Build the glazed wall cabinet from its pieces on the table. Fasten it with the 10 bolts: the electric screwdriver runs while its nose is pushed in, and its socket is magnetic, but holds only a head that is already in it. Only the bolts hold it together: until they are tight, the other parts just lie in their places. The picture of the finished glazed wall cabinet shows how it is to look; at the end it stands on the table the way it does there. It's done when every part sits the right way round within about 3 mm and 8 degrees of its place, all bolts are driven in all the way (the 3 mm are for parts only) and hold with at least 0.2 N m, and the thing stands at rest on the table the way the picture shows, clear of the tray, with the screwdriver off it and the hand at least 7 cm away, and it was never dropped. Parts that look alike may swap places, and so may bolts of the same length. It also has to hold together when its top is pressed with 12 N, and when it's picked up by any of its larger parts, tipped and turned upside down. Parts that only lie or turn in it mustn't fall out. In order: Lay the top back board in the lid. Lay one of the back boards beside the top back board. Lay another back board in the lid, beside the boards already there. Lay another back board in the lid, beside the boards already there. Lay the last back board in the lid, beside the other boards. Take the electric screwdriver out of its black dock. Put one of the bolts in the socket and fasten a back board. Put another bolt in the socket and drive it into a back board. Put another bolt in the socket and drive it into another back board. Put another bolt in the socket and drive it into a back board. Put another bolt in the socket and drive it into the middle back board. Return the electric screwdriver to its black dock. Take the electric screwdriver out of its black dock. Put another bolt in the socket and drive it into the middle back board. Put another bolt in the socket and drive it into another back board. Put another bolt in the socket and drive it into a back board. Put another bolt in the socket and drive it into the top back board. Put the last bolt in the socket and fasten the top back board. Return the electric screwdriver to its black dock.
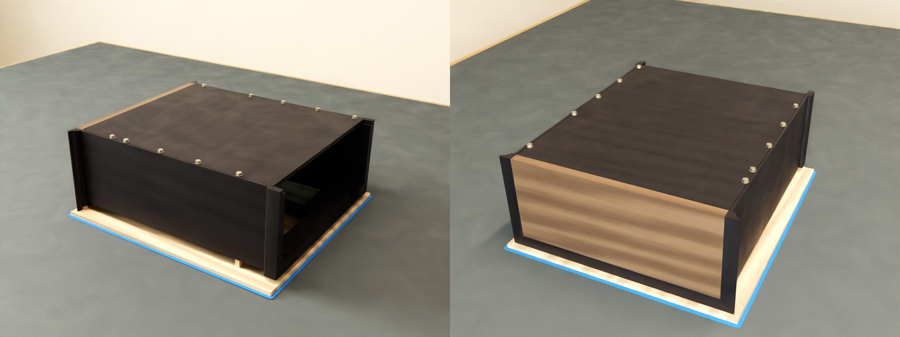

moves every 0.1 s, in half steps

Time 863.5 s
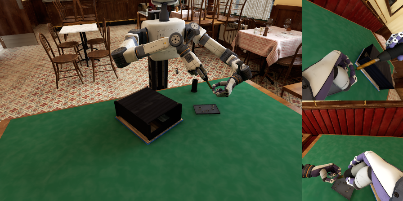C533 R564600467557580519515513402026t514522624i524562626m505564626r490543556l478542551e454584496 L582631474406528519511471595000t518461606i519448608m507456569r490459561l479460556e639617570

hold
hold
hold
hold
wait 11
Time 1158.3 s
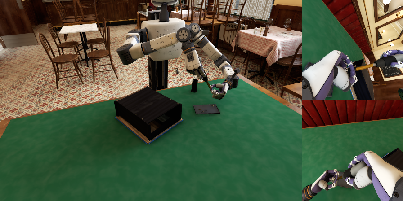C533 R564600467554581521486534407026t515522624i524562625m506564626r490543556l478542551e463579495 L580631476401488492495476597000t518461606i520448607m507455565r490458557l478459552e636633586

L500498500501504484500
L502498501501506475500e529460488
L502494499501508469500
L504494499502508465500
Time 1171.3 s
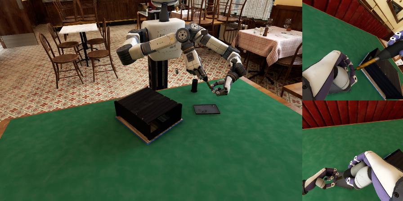C533 R564600467555581521488533406026t515522624i524561625m506564626r490543556l478542551e463580495 L582633476406534504495476597000t518461606i519449608m507456568r490459561l479460555e646614579

hold
hold
Rt503525493
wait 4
Lt500499500i500501500
Lt500501500i500499500
Lt500503500i500497500
Lt500505500i499495500
Lt500506500i499491500m500500502r500500501l500500501
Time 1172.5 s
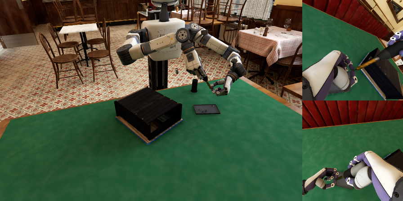C533 R564600467555581521488533406026t515522624i524561625m506564626r490543556l478542551e463580495 L582632476406534504495476597000t518463606i519447608m507456568r490459561l479460555e646614579

Lt500504500r500500502l500501502
Rt504525493 Lm500500502r500501503l500501503
Lm500500502r500501503
R492490498 L505506504499500498500m499500504r500500502l500500502
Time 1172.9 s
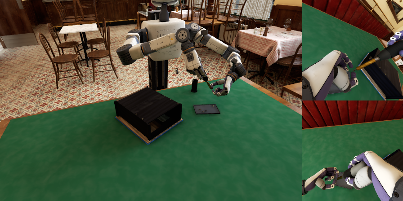C533 R564600467555581521488533406026t516522624i524561625m506564626r490543556l478542551e463580495 L582632476406534504495476597005t518467606i518439608m507456571r490460564l479461558e646614579

R483480493499500502500 L517512507499500496500e507494511
R466478488499498504500t502525493 L531504514496498486500r500500501l500500501
R446486484498496508500 L544484522491498476500
R424492481496494511500 L549468525487498467500
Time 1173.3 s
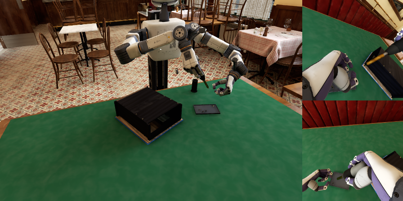C533 R558598464552583521488531406026t516522624i524561625m506564626r490543556l478542551e459578495 L588633478409542502492479597005t518468606i518438608m506456574r490460566l478461559e649611582

R410490479493494515500 L548464527488498465500
R402488478493494517500 L548464529488498465500
R400486478493492517500e432484517 L548466529486498464500
R401486476493492517500 L548466527485498466500
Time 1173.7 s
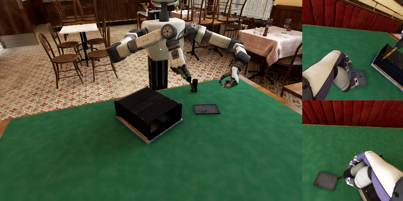C533 R539596460542589519490526404026t516522624i524561625m506564626r490543556l478542551e446577498 L598627484423563495487491599005t518468606i518438608m506456574r490460566l478461559e655602590

R399488473491492516500 L549466525485498466500
R399492473491492516500 L547468525485498466500
R400490472491492516500 L545464524485498466500
R402490472491492516500 L544466526485498466500
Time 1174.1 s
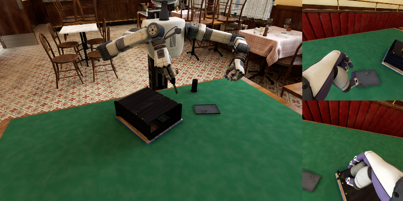C533 R518594454532594516493519402026t516522624i525561625m506564626r490543556l478542551e433575502 L608621488440579487484505599005t518468606i518438608m506456574r490460566l478461559e659594598

R399490473491492516500 L548466527483498466500
R399490475491492516500 L549468530483496468500
R401492476491494516500 L546468529483496468500
R401496474491494516500e450494535 L546470529483498468500
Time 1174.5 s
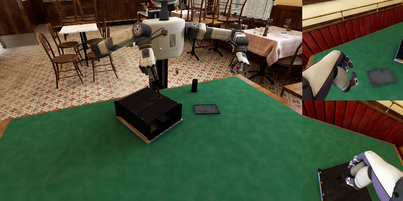C533 R498593449520597511496512401026t516522624i525561625m506564626r490543556l478542551e423575508 L618615494460588476485520597005t518468606i518438608m506456574r490460566l478461559e661588607

R401498474491492516500 L546470527481498467500
R401500476490492514500 L548470527481498467500
R403502477490492514500 L548466527480498469500
R408510478490494514500 L548470529480498469500
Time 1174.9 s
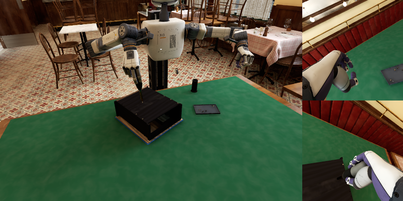C533 R478594443510599505501505400026t516522624i525561625m506564626r490543556l478542551e413575516 L629608498481591463490535593005t518468606i518438608m506456574r490460566l478461559e661585617

R422514480492494512500 L546470529480496469500
R447522488493496508500 L542474525482496471500
R472528496496498505500 L538478520484498476500
R492522500 L525486514490500484500
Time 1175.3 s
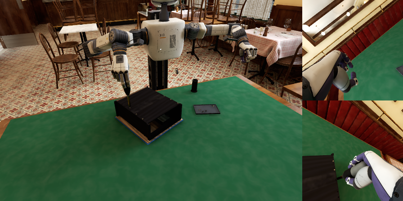C533 R466598440504600501504500400026t516522624i525561625m506564626r490543556l478542551e408577521 L638603503499587452496548587005t518468606i518438608m506456574r490460566l478461559e660580627

R498510499
hold
hold
Rt501525493
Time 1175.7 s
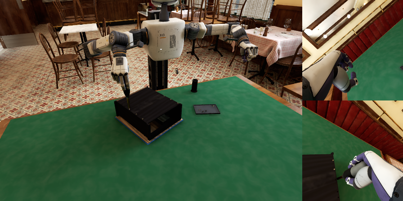C533 R466600440504600501504500400026t516522624i525561625m506564626r490543556l478542551e407578521 L639602504502587450498550587005t518468606i518438608m506456574r490460566l478461559e660580628

hold
hold
hold
hold
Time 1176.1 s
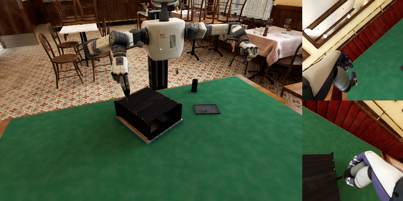C533 R466600440504600501504500400026t515522624i525561625m506564626r490543556l478542551e407578521 L639602504502587450498550587005t518468606i518438608m506456574r490460566l478461559e660580628

hold
hold
hold
hold
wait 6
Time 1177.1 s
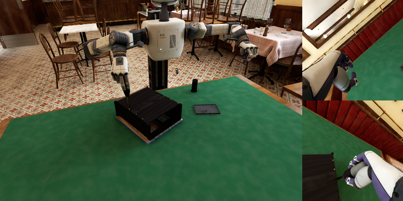C533 R466600440504600501504500400026t515522624i525561625m506564626r490543556l478542551e407578521 L639602504502587450498550587005t518468606i518438608m506456574r490460566l478461559e660580628

hold
hold
Ri497487495
hold
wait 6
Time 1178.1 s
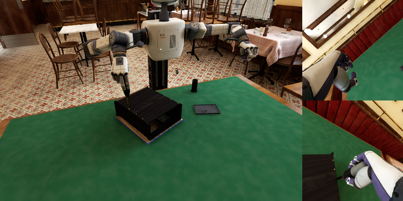C533 R466600440504600501504500400026t515522624i524561625m506564626r490543556l478542551e407578521 L639602504502587450498550587005t518468606i518438608m506456574r490460566l478461559e660580628

hold
hold
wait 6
R503498503m500487494
R505498506
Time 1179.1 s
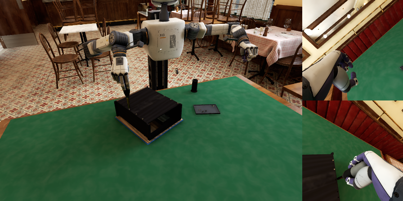C533 R466600440504600501504500400026t515522624i524561625m506564626r490543556l478542551e407578521 L639602504502587450498550587005t518468606i518438608m506456574r490460566l478461559e660580628

R505500506
R501502502m500488495
R499504502
R499504502
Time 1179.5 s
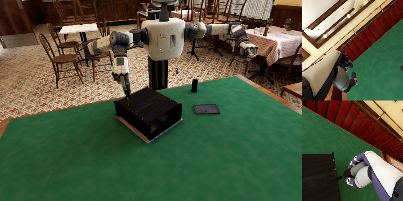C533 R466601441504600500504500400026t515522624i524561625m507564625r490543556l478542551e407578521 L639602504502587450498550587005t518468606i518438608m506456574r490460566l478461559e660580628

hold
R502502501t502526493
R502502501
R500504500
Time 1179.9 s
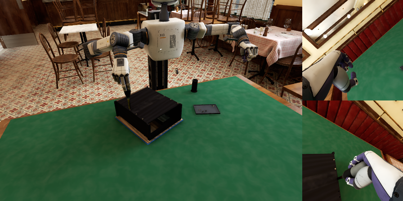C533 R466602441504600501504500400026t515522624i524561625m507564625r490543556l478542551e407578522 L639602504502587450498550587005t518468606i518438608m506456574r490460566l478461559e660580628

R500504500
R500506500
R500506500
R500506500
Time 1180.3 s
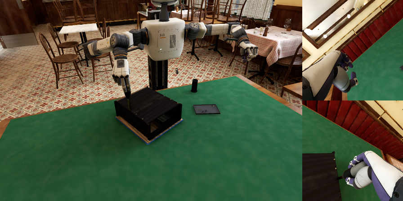C533 R466603441504600501504500400026t515522624i524561625m507564625r490543556l478542551e407579522 L639602504502587450498550587005t518468606i518438608m506456574r490460566l478461559e660580628

R500498500
hold
R500498500
hold
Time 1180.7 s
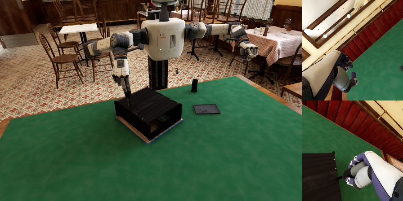C533 R466603441504600501504501400026t515522624i524561625m507564625r490543556l478542551e407579522 L639602504502587450498550587005t518468606i518438608m506456574r490460566l478461559e660580628

hold
Ri497488496
hold
hold
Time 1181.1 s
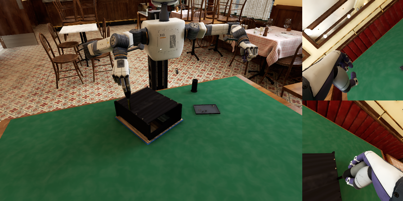C533 R466603441504600501504500400026t515522624i524561625m507564626r490543556l478542551e407579522 L639602504502587450498550587005t518468606i518438608m506456574r490460566l478461559e660580628

hold
hold
R500500500t503531490i497485494m499485493
R500504500t503532489i497484494
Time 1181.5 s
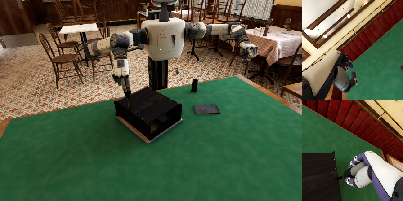C533 R466603441504600501504500400026t516522624i523561625m507564625r490543556l478542551e407579522 L639602504502587450498550587005t518468606i518438608m506456574r490460566l478461559e660580628

R500506500
R499508502
R500510500
hold
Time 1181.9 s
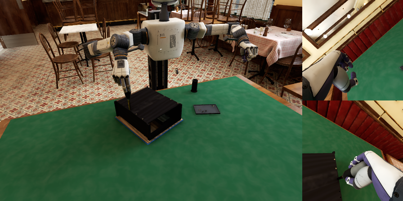C533 R466604441504600500504500400026t516522624i523561625m507564625r490543556l478542550e406579522 L639602504502587450498550587005t518468606i518438608m506456574r490460566l478461559e660580628

hold
R498510499
Rt501532489
R498510499502502501500
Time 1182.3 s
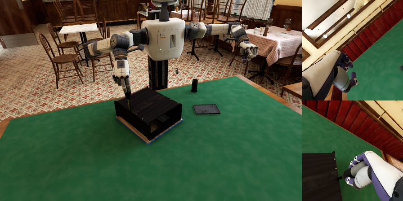C533 R466604441504600500504500400026t516522624i523561625m507564625r490543556l478542550e406579522 L639602504502587450498550587005t518468606i518438608m506456574r490460566l478461559e660580628

R500510500
R500512500
Ri498485494
hold
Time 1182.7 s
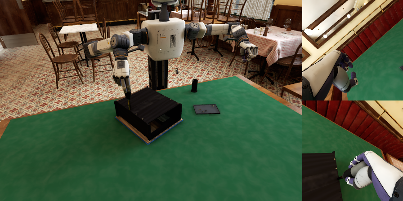C533 R466604441504600500503500400026t516522624i523561625m507564625r490543556l478542550e407579522 L639602504502587450498550587005t518468606i518438608m506456574r490460566l478461559e660580628

R499510498
R499512498500502500500t501532489
R500512500
hold
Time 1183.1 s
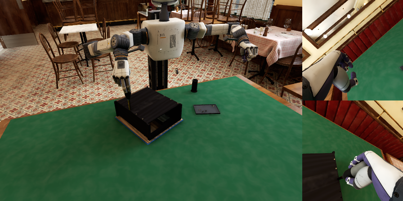C533 R467604441504600500502500400026t515522624i523561625m507564625r490543556l478542550e407579522 L639602504502587450498550587005t518468606i518438608m506456574r490460566l478461559e660580628

hold
hold
R498512499
hold
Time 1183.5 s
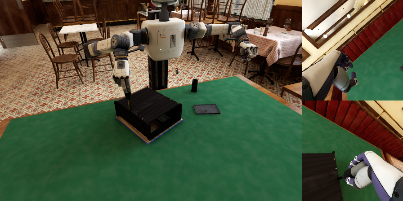C533 R466605441504600500502500400026t515522624i523561625m507564625r490543556l478542550e407579522 L639602504502587450498550587005t518468606i518438608m506456574r490460566l478461559e660580628

hold
R498512499502502501500
hold
R498512499
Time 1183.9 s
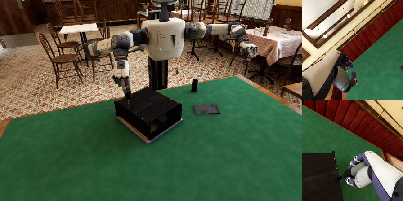C533 R466605441504600500501500400026t515522624i523561625m507564625r490543556l478542550e407579522 L639602504502587450498550587005t518468606i518438608m506456574r490460566l478461559e660580628

R499512498t501532489
hold
hold
R498512499
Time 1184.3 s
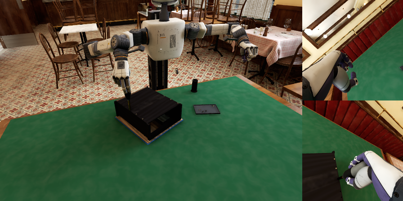C533 R466605441504600500501500400026t515522624i523561625m507564625r490543556l478542550e407579522 L639602504502587450498550587005t518468606i518438608m506456574r490460566l478461559e660580628

Ri498486495
R498512499499502502500
R500512500
hold
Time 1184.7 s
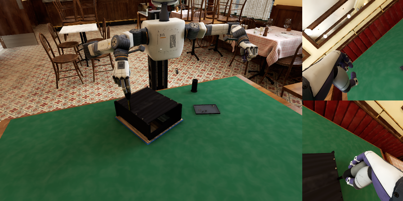C533 R466605441504600500500500400026t515522624i523561625m507564625r490543556l478542550e407579522 L639602504502587450498550587005t518468606i518438608m506456574r490460566l478461559e660580628

hold
R498512499
hold
R498512499502502501500t502532489
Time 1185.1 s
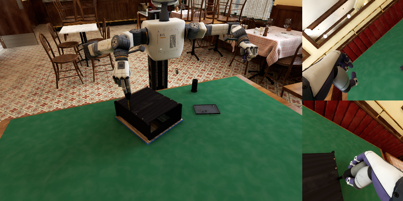C533 R466605441504600500500500400026t515522624i523561625m507564625r490543556l478542550e407579522 L639602504502587450498550587005t518468606i518438608m506456574r490460566l478461559e660580628

hold
R499512498
Rm498484493
hold
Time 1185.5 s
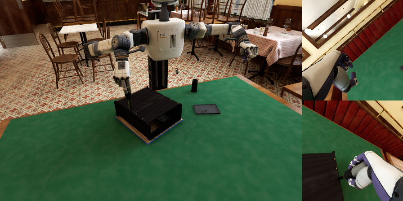C533 R467605441504600500501500400025t507522623i524559625m507564625r490543556l478542550e407580522 L639602504502587450497550587005t518468606i518438608m506456574r490460566l478461559e660580628

R497500497500500500500t512533490i498489496
Ri498488495
Ri498487495
Ri497486495
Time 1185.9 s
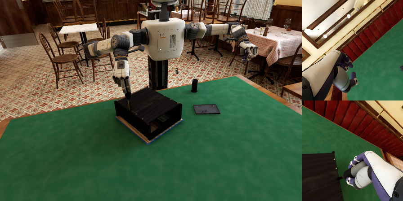C533 R466605441505600500501500400026t514522624i524561625m506564625r490543556l478542550e407579522 L639602504502587450498550587005t518468606i518438608m506456574r490460566l478461559e660580628

hold
hold
hold
hold
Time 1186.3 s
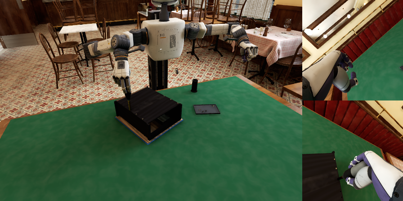C533 R467605441505600500501500400026t514522624i523561625m506564625r490543556l478542550e407579522 L639602504502587450498550587005t518468606i518438608m506456574r490460566l478461559e660580628

hold
Ri498485494
hold
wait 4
Rt504528492i498488496m500487495
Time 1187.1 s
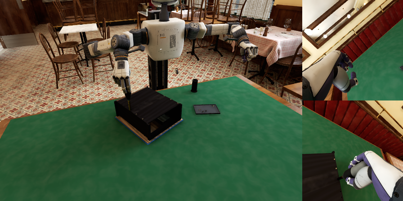C533 R467605441504600500500500400026t515522624i524561625m506564625r490543556l478542550e407579522 L639602504502587450498550587005t518468606i518438608m506456574r490460566l478461559e660580628

Rt503522495i498491497m500490496r499501499
R500506500501500502500t503517496i498493498m501492497
R500506500502500507500t503514497i499494498m501494497
R502504499503500509500t502512498i499496499m500495498
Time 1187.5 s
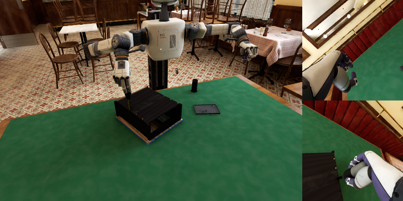C533 R467605441502600501500501400027t515521624i524562625m507564625r489544556l478542550e407579521 L639602504502587450498550587005t518468606i518438608m506456574r490460566l478461559e660580628

R502506499505500512500t502510499
R502506499505500512500t501509499i499497499m499496499l500500501
Rt501509499m500496499r500499501
R498506499t500506499i500498499m500497499
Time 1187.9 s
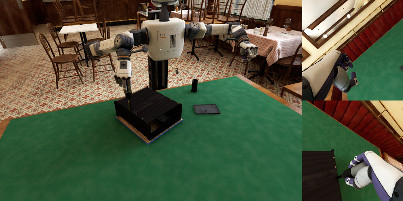C533 R467605441497600503501503400028t516521625i524563625m506564626r489543556l478542551e410579519 L639602504502587450497550587005t518468606i518438608m506456574r490460566l478461559e660580628

Rt500501500i500499500m500499500r500500499
Rt500498500i500501500m500501500r500501499l500500499
Rt499496500i499503500m500503500
R500504500t499495500i500508500m500508500r500500501l501500500
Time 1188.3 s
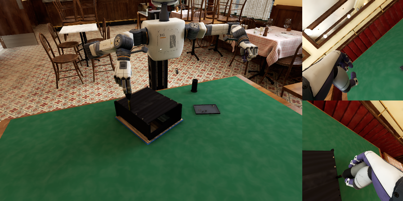C533 R467605441496600503500503400033t516518625i523565625m506567626r489543556l478542550e409579519 L639602504502587450498550587005t518468606i518438608m506456574r490460566l478461559e660580628

Ri500511500r500500503l501498503
Rt500502500i500507500r500499505l501498506
R500504500t500505500r501498507l500499504
Ri500499500r500499504l501498503
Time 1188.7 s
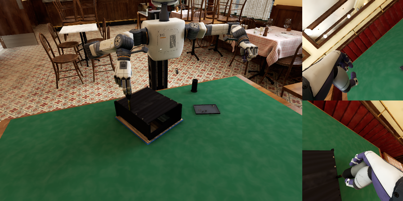C533 R467605441496600503500503400040t516519625i523574626m506573626r490542562l478540555e410579519 L639602504502587450498550587005t518468606i518438608m506456574r490460566l478461559e660580628

R499504502501500498500l501499504
R499504502501500496500r500500502
R499504504502500494500t499502499
R499502502502500494500
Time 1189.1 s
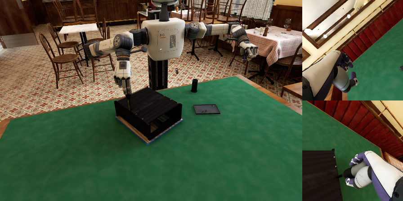C533 R467605441499600504500504400038t515521625i524573626m506573626r490542564l479539559e409579519 L639602504502587450498550587005t518468606i518438608m506456574r490460566l478461559e660580628

Rr500499501
R498504499r500499502l500500501
hold
R500504500t500501500r500499502
Rr500499502
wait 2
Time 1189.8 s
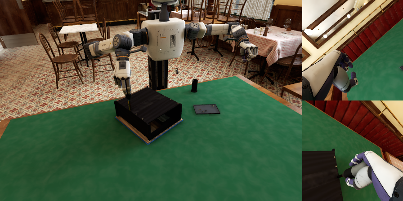C533 R467605441499600504500504400037t515521624i524573626m506573626r490540567l479539560e409579520 L639602504502587450498550587005t518468606i518438608m506456574r490460566l478461559e660580628

hold
Re529582482
Rr500500499
R496508499502502499500
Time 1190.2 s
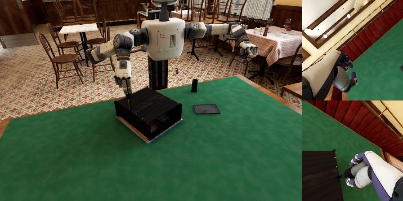C533 R467605441500600504501504400038t515521624i524573626m506573626r490540567l479539560e411587518 L639602504502587450498550587005t518468606i518438608m506456574r490460566l478461559e660579628

Rt501501500
Rt501500500i500494500m500494499
hold
R502502501i500494500m500494500
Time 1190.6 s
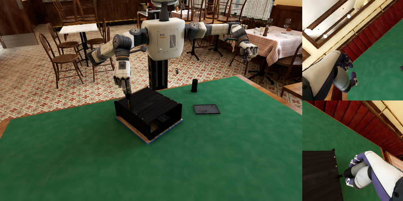C533 R467605441500600504500504400032t515521624i524567626m506568625r490540566l479539560e412589517 L639602504502587450498550587005t518468606i518438608m506456574r490460566l478461559e660579628

Ri500494500m500495500
Ri500494500m500498500
R500502500i500494500m500501500
Rt500507499i499497499m500496499r500501499l500500499
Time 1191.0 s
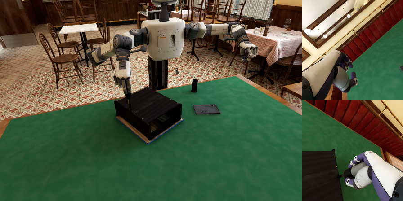C533 R467605441500600504500504400031t515520624i524564626m506567626r490540566l479539560e412589517 L639602504502587450498550587005t518468606i518438608m506456574r490460566l478461559e660579628

Rt501516497i499493497m499492497r500500497l500500498
Rt502525493i498489495m499488495l501500497
Ri498488495r500500497
Rt501524493i498487496m500488495r500500497l501501497
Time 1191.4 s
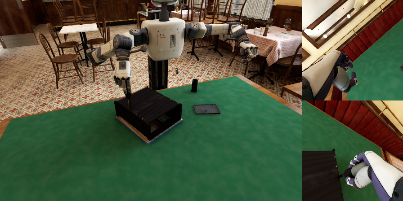C533 R467605441500600505500505400026t516523624i524563625m506565625r490540563l479539557e412589517 L639602504502587450498550587005t518468606i518438608m506456574r490460566l478461559e660579628

Rr500500497
Rr500500497l500500498
Rr500500497l500500498
Rl500500498
Rr500501497l500501498
